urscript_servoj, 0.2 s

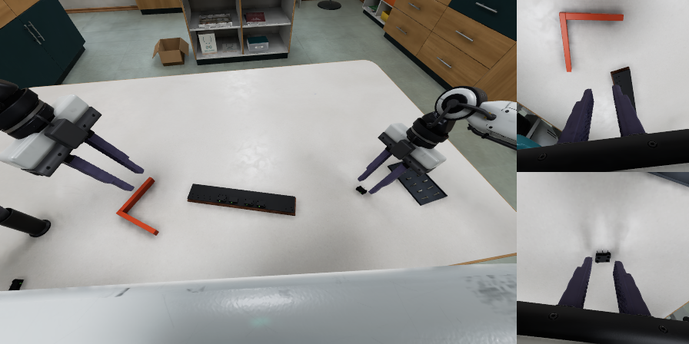R joints 63 69 -75 95 -82 80 90, 411 -336 42, -12 29 -95, -92 -38 0, 35. L joints 89 75 -85 118 -74 80 114, 381 261 170, 0 -33 -94, 95 -30 11, 31. Torso joints 331. Base. Camera 141 -4 528, 56 -3 -83, -5 -100 0
servoj([1.1032, 1.2016, -1.3175, 1.6643, -1.4339, 1.3920, 1.5784]) # right
rq_move(186) # right
servoj([1.5486, 1.3142, -1.4827, 2.0670, -1.3003, 1.4024, 1.9907]) # left
rq_move(192) # left
set_torso([0.331])
set_base([0.000, 0.000, 0.0000])

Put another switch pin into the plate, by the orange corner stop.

servoj([1.0999, 1.1988, -1.3189, 1.6635, -1.4363, 1.3874, 1.5793]) # right
set_base([0.000, 0.000, 0.0003])
